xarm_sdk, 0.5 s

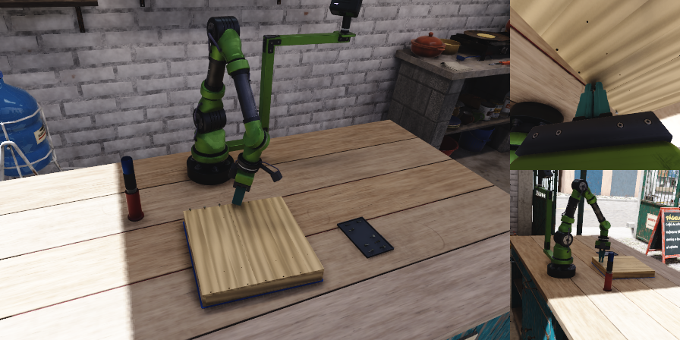R 263 6 65, -11 -18 -98, 86 -51 0, 6. Camera 1088 -319 751, -76 35 -55, 39 92 5
arm.set_servo_cartesian([263.3, 6.1, 65.5, -179.7, 12.3, 59.5])
arm.set_gripper_position(55)

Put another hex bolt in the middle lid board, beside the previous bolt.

arm.set_servo_cartesian([264.2, 6.9, 63.8, -179.7, 12.3, 59.5])
arm.set_gripper_position(1)
